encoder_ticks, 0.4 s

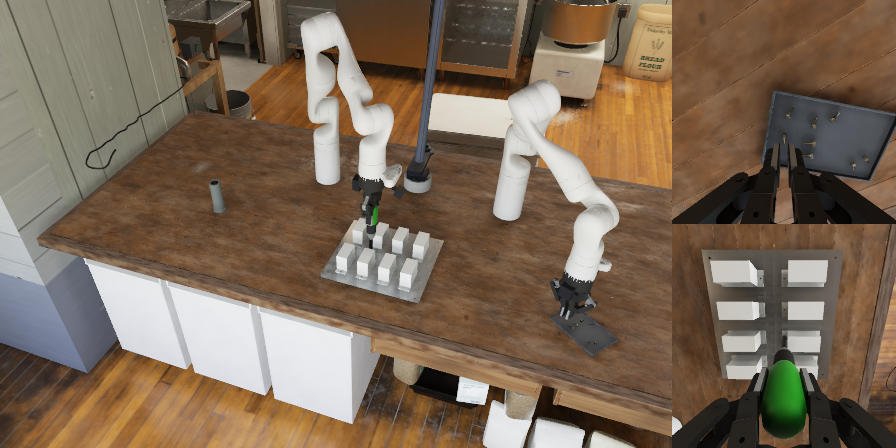R joints 25 34 -20 85 12 65 42, 457 -29 193, -1 -1 -100, 100 -2 -1, 34. L joints -3 48 38 98 -39 48 -92, 501 546 41, 0 0 -100, 49 87 0, 8. Camera 1689 368 1190, -72 -30 -62, -36 93 -3
2328,2430,1817,3010,2185,2784,2520,34,2017,2598,2485,3160,1607,2594,999,8

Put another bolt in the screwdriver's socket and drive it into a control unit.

2328,2430,1818,3022,2188,2768,2518,25,2015,2612,2480,3160,1595,2582,994,10
